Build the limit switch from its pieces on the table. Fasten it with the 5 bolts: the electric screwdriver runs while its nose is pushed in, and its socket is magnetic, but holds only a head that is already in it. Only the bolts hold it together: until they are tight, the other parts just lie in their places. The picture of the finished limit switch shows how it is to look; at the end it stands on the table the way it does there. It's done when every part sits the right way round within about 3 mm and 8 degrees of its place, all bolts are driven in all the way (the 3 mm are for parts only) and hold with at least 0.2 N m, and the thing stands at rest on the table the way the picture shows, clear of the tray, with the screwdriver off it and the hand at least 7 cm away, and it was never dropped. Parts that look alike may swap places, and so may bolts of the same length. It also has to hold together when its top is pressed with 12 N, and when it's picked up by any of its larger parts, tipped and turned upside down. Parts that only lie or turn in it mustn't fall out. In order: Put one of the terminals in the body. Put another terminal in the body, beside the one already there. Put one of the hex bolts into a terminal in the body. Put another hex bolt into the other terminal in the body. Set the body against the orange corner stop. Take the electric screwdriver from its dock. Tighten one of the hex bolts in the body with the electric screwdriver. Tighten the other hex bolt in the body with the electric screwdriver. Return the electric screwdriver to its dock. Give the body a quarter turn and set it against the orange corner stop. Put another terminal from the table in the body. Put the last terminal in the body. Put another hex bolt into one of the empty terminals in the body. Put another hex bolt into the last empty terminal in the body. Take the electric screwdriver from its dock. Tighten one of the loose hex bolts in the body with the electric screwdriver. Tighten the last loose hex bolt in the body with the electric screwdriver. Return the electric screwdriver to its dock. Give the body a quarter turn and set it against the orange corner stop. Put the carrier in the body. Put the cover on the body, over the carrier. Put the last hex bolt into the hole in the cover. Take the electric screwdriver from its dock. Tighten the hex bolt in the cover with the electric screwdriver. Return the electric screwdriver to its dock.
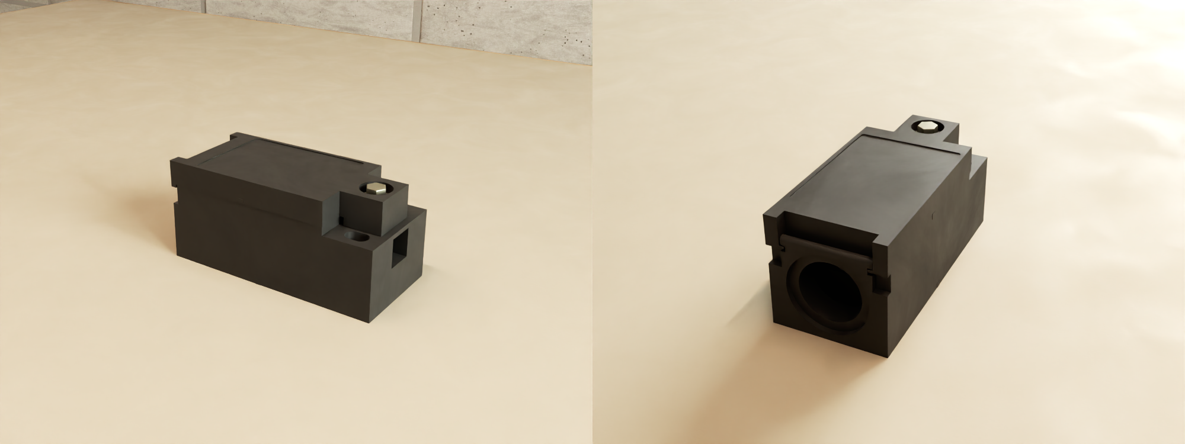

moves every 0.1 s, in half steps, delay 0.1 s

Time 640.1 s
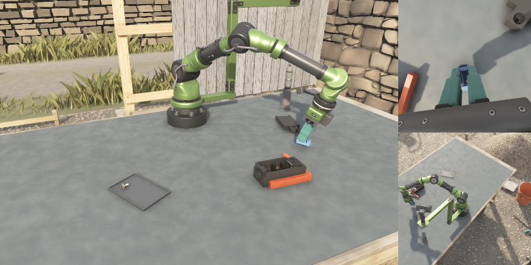C525 R585614477474594520562501578016e532533491

R456452435499458496500
R451462426497452497500e464478488
R447468422499448498500
R444474421500446500500
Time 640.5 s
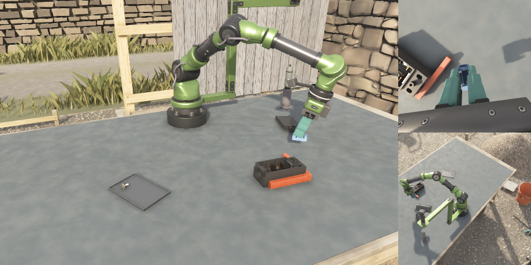C525 R575604463471595510534500594016e526527490

R445478419498444501500
R446484420497444503500
R447490422498450504500
R451502426501458504500
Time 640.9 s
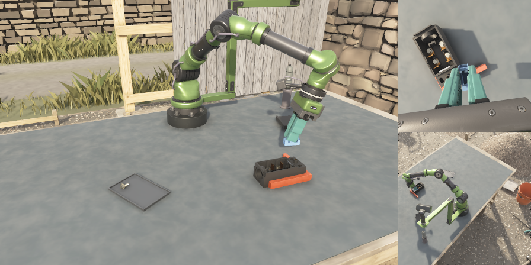C525 R563600445469595497494501600016e519524488

R457518437501466504500
R470530455500474503500
R484538474500484503500
R494540490498492501500
